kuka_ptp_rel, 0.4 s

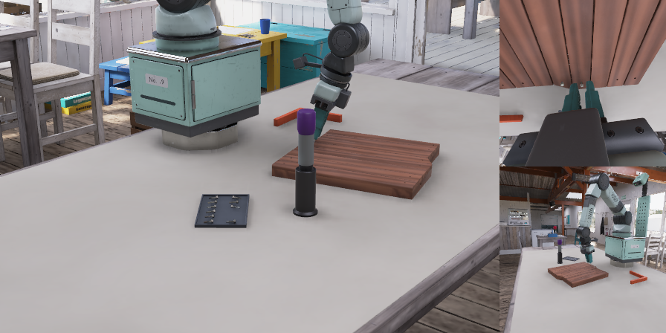R joints -21 49 -7 120 5 30 -11, 321 45 71, -29 -14 -95, 38 -93 2, 13. Camera 1287 -1265 583, -62 70 -34, 75 66 -1

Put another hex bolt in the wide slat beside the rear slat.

PTP_REL {A1 12.20, A2 -4.79, A3 1.69, A4 8.19, A5 -3.22, A6 -14.96, A7 -9.98}
